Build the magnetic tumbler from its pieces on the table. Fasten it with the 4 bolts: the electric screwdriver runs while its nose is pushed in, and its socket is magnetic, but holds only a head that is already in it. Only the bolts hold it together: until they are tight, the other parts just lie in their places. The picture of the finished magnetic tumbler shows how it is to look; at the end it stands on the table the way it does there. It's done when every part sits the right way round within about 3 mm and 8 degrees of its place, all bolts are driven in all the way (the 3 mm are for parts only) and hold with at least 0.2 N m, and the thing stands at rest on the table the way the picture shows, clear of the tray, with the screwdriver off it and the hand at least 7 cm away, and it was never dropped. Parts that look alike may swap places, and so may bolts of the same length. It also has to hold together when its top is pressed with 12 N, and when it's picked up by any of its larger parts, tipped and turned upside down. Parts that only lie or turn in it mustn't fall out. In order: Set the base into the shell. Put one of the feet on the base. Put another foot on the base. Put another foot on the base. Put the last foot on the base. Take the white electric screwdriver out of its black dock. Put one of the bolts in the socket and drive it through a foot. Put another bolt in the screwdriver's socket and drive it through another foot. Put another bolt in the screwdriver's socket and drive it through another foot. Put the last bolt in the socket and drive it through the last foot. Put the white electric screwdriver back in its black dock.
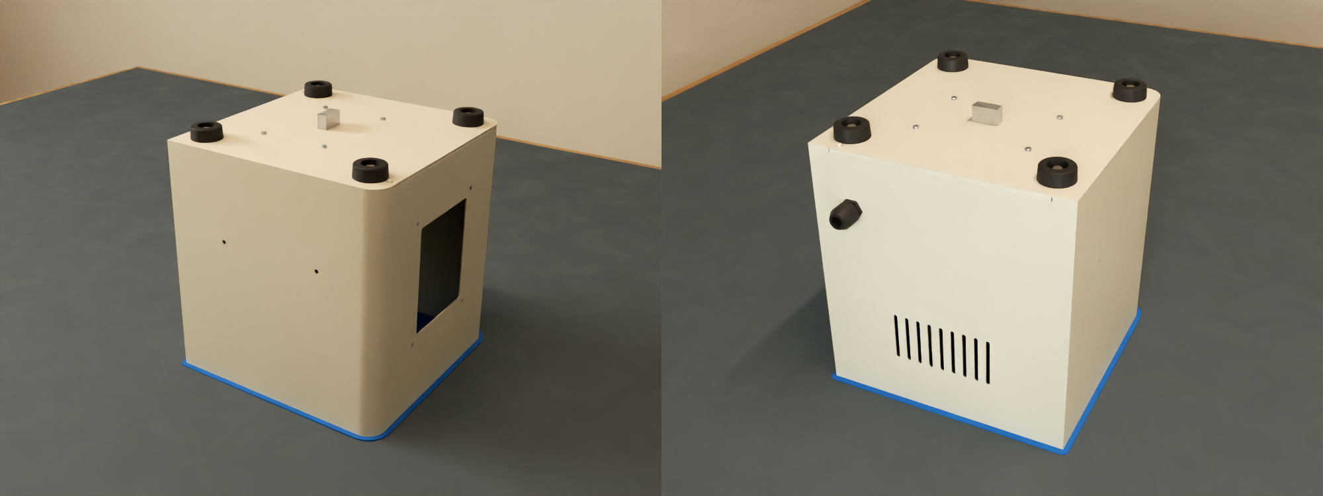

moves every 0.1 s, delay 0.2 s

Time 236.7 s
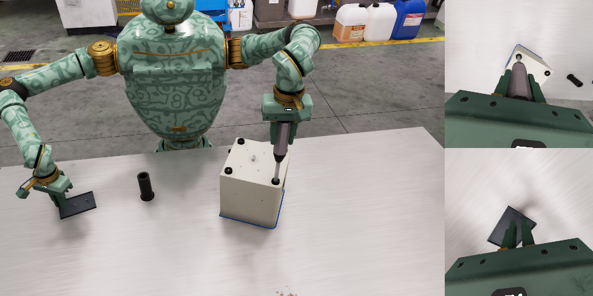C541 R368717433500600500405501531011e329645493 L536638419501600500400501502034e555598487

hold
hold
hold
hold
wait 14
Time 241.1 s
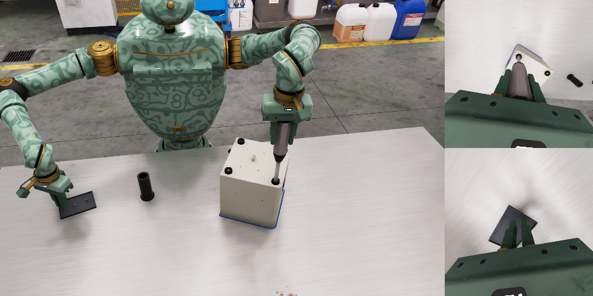C541 R370716434500600500407501537014e330645493 L536638419501600500400501502034e555598487

R504501500500522500500
R504501501500522500500
R506502502500517500500
R508503503500511500500
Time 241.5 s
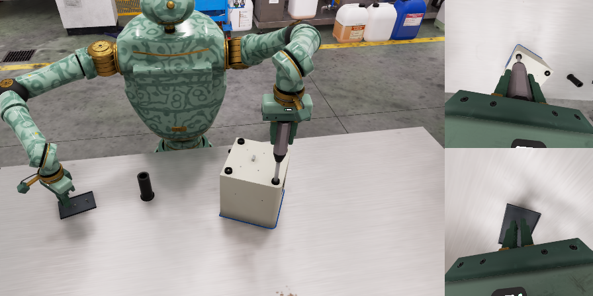C541 R371716434500600499421500561009e330646492 L536638419501600500400501502034e555598487

R506502502500506500500
R503501501
hold
hold
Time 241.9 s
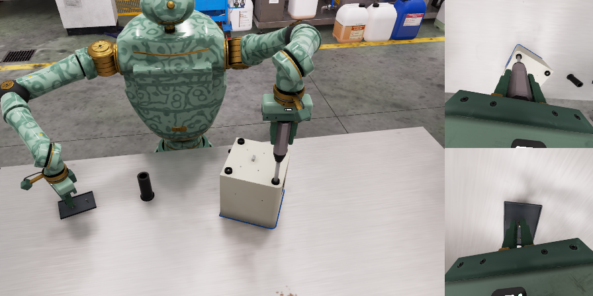C541 R373717435500600499431500572009e330647492 L536638419501600500400501502034e555598487

hold
hold
hold
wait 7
R500501500
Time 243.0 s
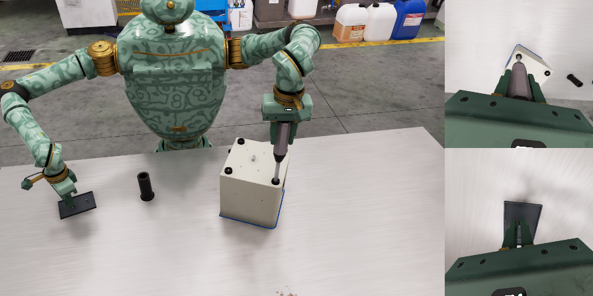C541 R374717435500600499431500572009e331647492 L536638419501600500400501502034e555598487

R500503499
R501505499
R501506499
R500505500
R500504500
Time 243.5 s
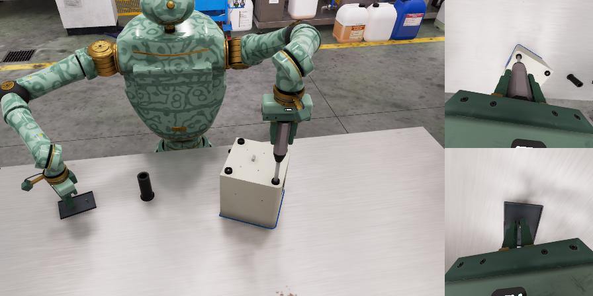C541 R374719435500600500431500572009e331647491 L536638419501600500400501502034e555598487

R500503500
R500503500
R500503500
R500503500
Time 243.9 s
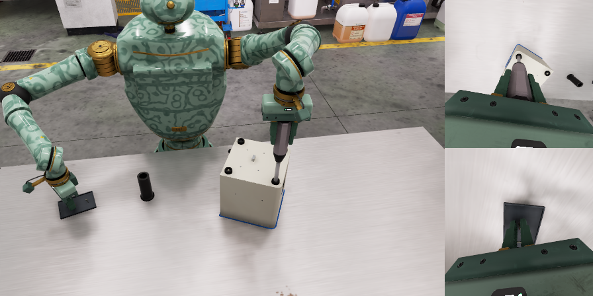C541 R374721435500600499431500572009e331648491 L536638419501600500400501502034e555598487

R500503499
R500503499500500500491
R500500500 L500504500
hold
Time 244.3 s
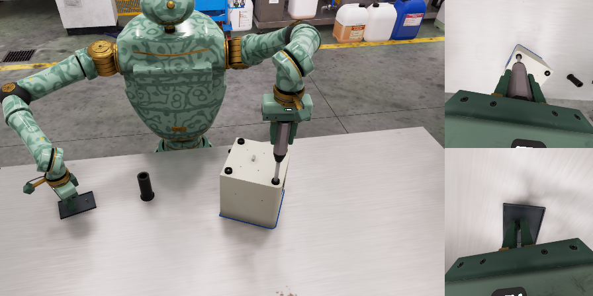C541 R374722435500600499431500572009e331648491 L536638419500600500400500502034e555598487

hold
hold
hold
hold
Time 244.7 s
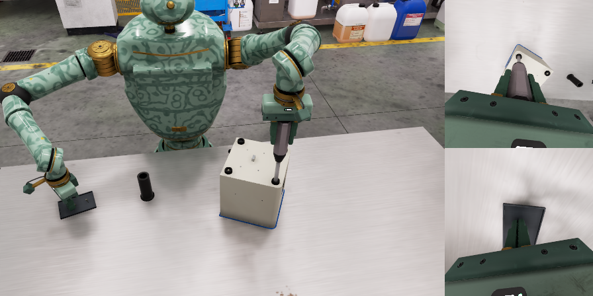C541 R374722435500600499431500572002e331648491 L536638419500600500400500502034e555598487

hold
L500505500
hold
R500497500 L500502500
R501485500 L501492500
R502471501500501498500 L499480502
R505460502500504493500 L490469508
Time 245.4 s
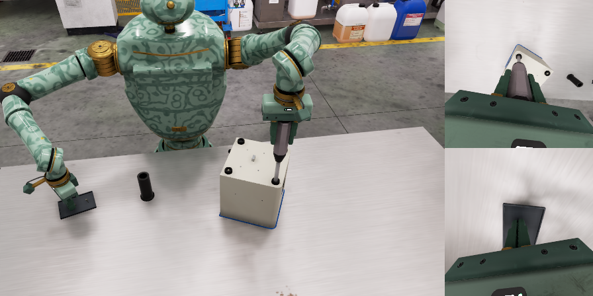C541 R374721435500600499431500572002e331648491 L536638419500600500400500502034e555598487

R509453503501506488500 L479462515
R515451502501508485500 L470466520
R521451500501508484500 L466474522
R527453501502508484500 L464480524
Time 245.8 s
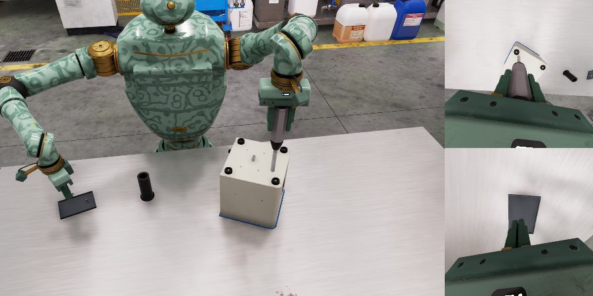C541 R376705435510600499435507576002e328643494 L532627422500600500400500502034e550592489

R532456503503508484500 L462482525
R538461505503508484500 L464485524
R543465505503507484500 L468489521
R548470503504507484500 L474492517
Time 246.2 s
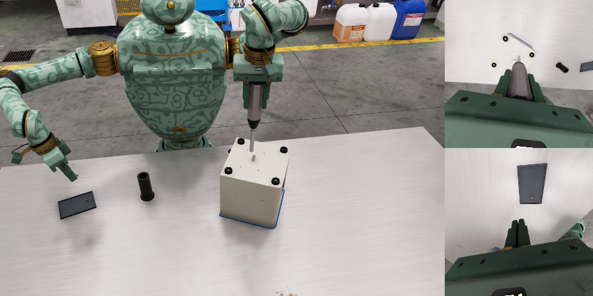C541 R387685436532595499448519583002e327640496 L517617432500600500400500502034e548586493

R551475501504507483500 L481495512
R554480501504507483500 L490498506
R555483501504507484500
R555486502505507484500e514509483 L501499501
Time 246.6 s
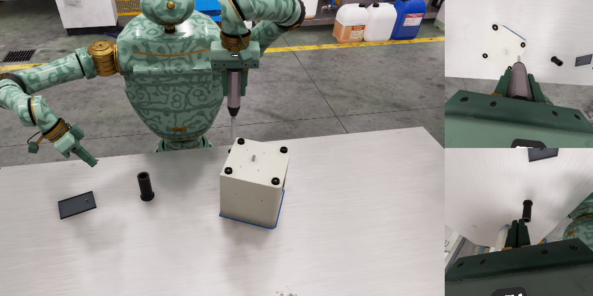C541 R407671436553585499463525589002e331641491 L505614439500600500400500502034e545583494

R555488503506506483500
R554489503506506483500
R555491503506506483500
R555493503506505483500
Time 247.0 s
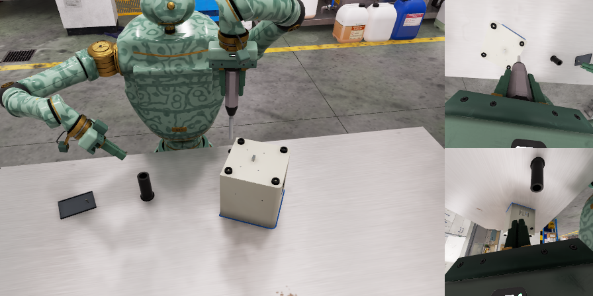C541 R430665437571571498477525594002e337645483 L505614440500600500400500502034e545583494

R556494503506505483500
R555495503507505484500
R554496504507504484500
R554496503507504483500
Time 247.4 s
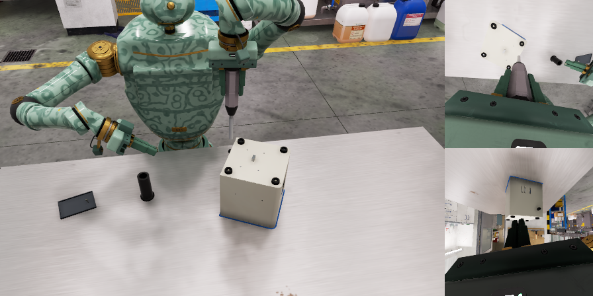C541 R453662437585552498490520598002e347653475 L505614440500600500400500502034e545583494

R554497503507504483500
R554498503507503484500
R553498502507502484500
R551497501507502486500
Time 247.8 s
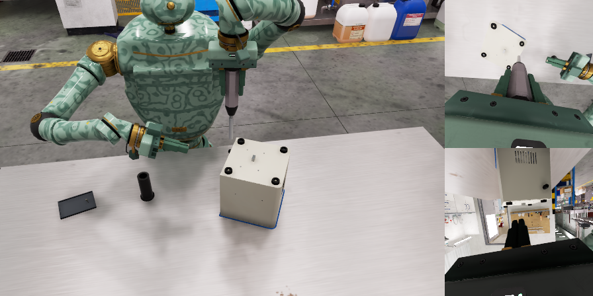C541 R477660438595531498499510599002e362664469 L505614439500600500400500502034e545583494

R546495501505502489500
R536494501503501494500
R526495500501501498500
R513497500
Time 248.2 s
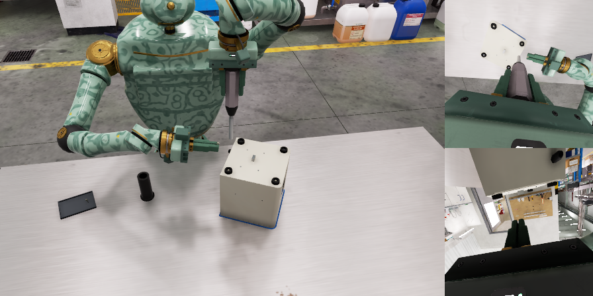C541 R500658438599510498502500600002e383674467 L505614439500600500400500502034e545583494

hold
hold
hold
hold
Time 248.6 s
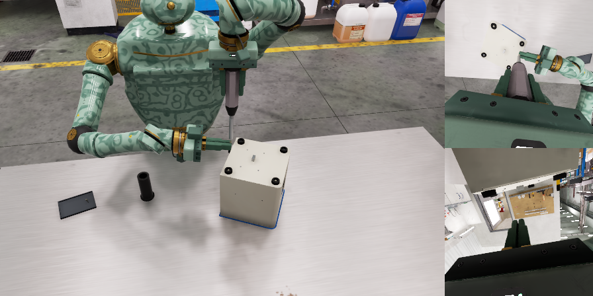C541 R505657438599510497503499600002e386673466 L505614439500600500400500502034e545583494

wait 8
R500499501
hold
hold
hold
R500498502
R500496503
R500495503
R500495503
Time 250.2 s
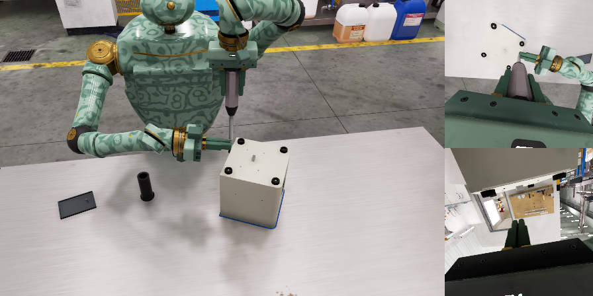C541 R505657438599510497503499600002e386673466 L505614439500600500400500502034e545583494

R500495502
R499495501
R499494501
R500493502
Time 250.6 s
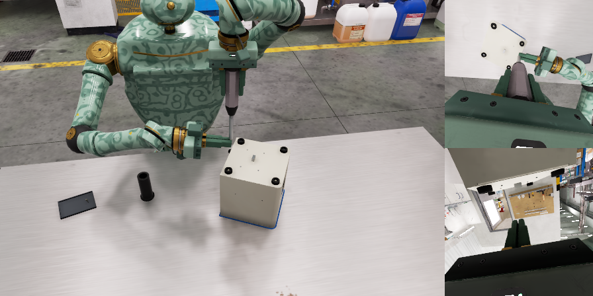C541 R505655439599510497503499600002e386672465 L505614440500600500400500502034e545583494

R500493502 L500500501500500500500
R500494501
R500494501
R500494501
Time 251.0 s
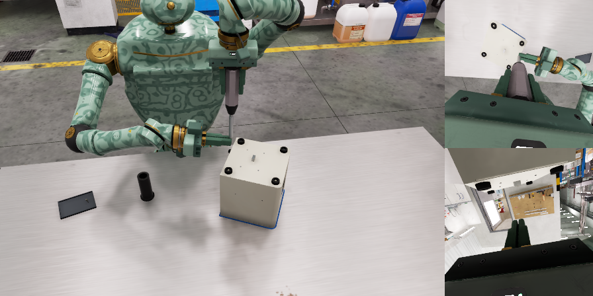C541 R505654439599511497503499600002e386671465 L505614440500600501400500502034e545583494

hold
hold
hold
hold
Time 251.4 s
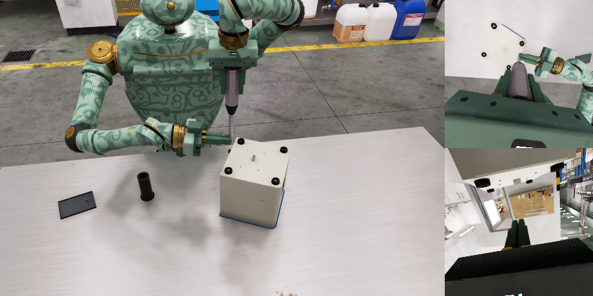C541 R505653439599510497503499600002e386671464 L505614440500600500400500502034e545583494

hold
hold
hold
hold
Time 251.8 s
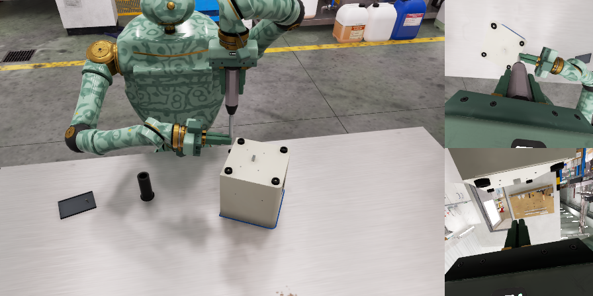C541 R505653439599510497503499600002e386671464 L505614440500600500400500502034e545583494

hold
hold
hold
hold
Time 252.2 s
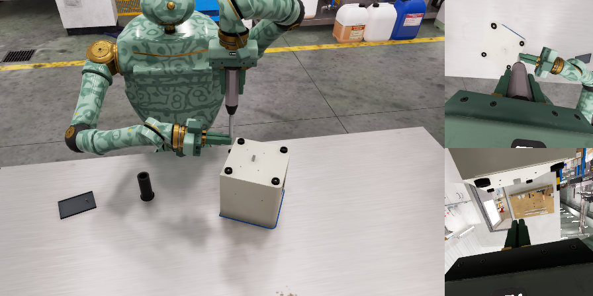C541 R505653439599510497503499600002e386671464 L505614440500600500400500502034e545583494

hold
hold
hold
hold
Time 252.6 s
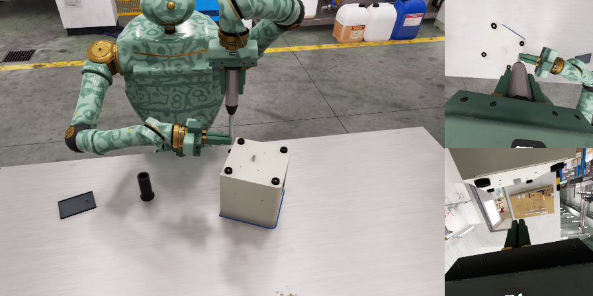C541 R505653439599510497503499600002e386671464 L505614440500600500400500502034e545583494

hold
hold
hold
hold
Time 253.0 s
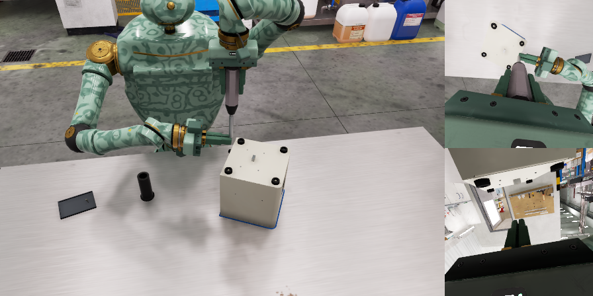C541 R505653439599510497503499600003e386671464 L505614440500600500400500502034e545583494

hold
hold
hold
hold
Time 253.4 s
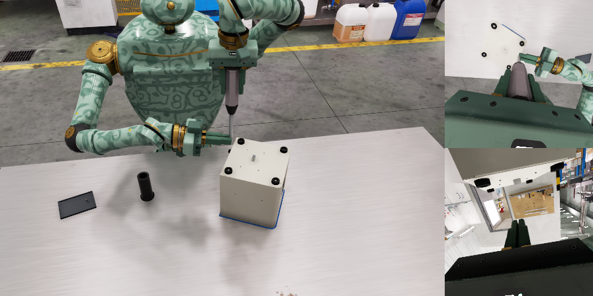C541 R505653439599510497503499600002e386671464 L505614440500600500400500502034e545583494

hold
hold
hold
hold
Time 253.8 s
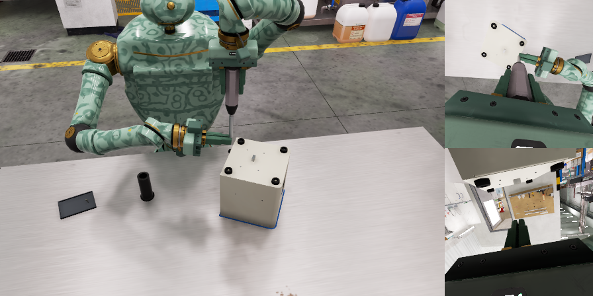C541 R505653439599510497503499600002e386671464 L505614440500600500400500502034e545583494

hold
hold
hold
hold
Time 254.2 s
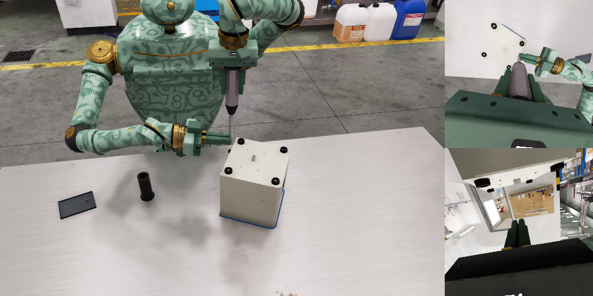C541 R505653439599510497503499600002e386671464 L505614440500600500400500502034e545583494

hold
hold
hold
hold
